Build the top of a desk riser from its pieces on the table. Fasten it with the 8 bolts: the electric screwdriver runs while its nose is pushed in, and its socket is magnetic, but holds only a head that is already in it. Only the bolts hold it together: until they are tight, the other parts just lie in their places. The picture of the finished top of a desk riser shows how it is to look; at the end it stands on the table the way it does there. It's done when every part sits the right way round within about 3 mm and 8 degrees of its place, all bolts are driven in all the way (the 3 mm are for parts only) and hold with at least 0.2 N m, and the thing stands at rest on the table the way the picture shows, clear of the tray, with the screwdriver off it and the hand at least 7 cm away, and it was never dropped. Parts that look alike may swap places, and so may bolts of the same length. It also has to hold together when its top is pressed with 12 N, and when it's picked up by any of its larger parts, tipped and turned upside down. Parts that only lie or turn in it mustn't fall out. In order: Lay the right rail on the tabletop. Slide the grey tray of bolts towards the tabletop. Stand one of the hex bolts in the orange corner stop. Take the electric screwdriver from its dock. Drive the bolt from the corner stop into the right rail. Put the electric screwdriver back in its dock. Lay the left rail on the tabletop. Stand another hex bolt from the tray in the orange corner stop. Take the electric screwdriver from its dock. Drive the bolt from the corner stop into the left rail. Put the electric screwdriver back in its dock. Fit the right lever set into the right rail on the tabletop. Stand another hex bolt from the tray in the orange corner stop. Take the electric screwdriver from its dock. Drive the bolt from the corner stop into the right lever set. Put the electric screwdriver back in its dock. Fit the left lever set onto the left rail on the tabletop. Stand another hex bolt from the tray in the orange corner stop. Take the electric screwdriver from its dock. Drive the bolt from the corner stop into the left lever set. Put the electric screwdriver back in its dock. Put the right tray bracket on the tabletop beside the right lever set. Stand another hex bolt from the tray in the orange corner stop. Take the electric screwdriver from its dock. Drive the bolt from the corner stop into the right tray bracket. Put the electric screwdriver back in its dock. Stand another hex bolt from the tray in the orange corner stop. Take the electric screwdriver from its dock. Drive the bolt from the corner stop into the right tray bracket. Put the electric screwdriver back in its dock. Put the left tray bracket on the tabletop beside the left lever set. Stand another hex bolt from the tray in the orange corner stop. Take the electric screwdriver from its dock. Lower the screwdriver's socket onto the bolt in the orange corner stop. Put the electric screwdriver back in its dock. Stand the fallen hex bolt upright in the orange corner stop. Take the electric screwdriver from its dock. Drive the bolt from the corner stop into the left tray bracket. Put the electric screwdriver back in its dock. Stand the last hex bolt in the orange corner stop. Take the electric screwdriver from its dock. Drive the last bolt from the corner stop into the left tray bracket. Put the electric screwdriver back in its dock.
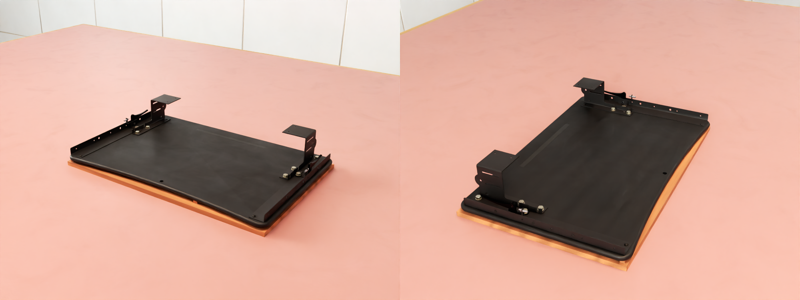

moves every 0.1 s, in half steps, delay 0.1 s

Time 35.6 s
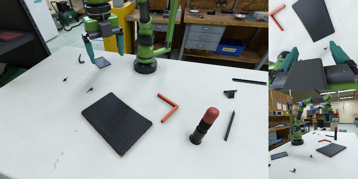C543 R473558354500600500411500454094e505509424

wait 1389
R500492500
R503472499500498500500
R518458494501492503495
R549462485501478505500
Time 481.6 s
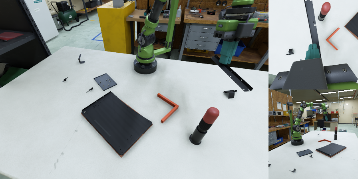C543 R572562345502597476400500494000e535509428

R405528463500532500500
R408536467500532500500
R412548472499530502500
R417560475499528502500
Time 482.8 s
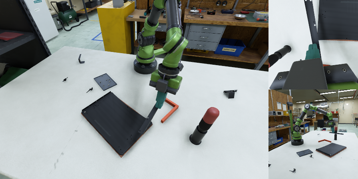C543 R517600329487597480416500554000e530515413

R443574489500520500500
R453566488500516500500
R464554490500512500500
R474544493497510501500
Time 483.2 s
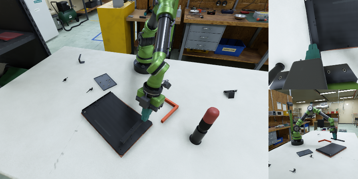C543 R505616326483597482425499566000e529522403

R482538499497506501500
R490534501500502500500
R497522501
R500508500
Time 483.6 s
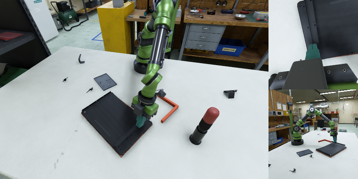C543 R501625325482597482429500570000e528526398

hold
hold
hold
R500500500
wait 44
R504500498
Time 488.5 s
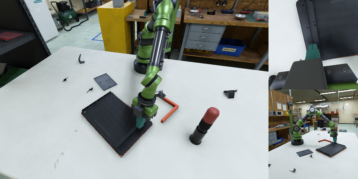C543 R501626325482597482429500570000e528526397

R512502491499500502500
R518504485
R518502485
R514504488
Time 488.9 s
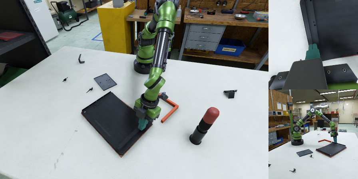C543 R503627323482597482429499570000e530527396

R509510494499500502500
R504510498
hold
hold
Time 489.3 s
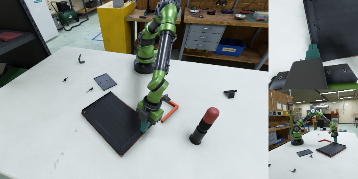C543 R505628322481596482429499570000e531529395

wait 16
R501500498
hold
R500504500
R500506500
R500506500
R500504500
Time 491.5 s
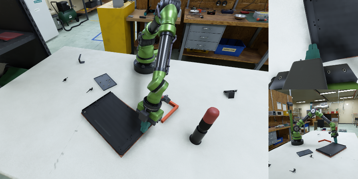C543 R505629322481596482429499570000e531529395

hold
R500502500
hold
hold
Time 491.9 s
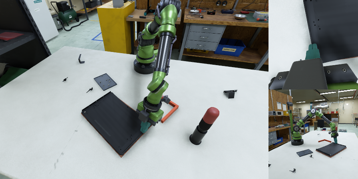C543 R505629322481596481428499570000e531530395

hold
hold
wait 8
R500500500500500500509
hold
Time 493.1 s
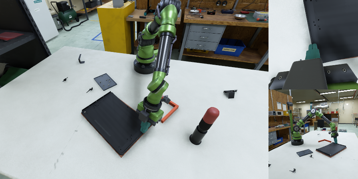C543 R505629322481596481428499570000e531530395

hold
hold
hold
hold
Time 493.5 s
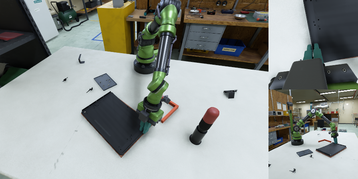C543 R505629322481596482428499570008e531530395

R500498500
R500490500
R502482501
R502482501
R502486501
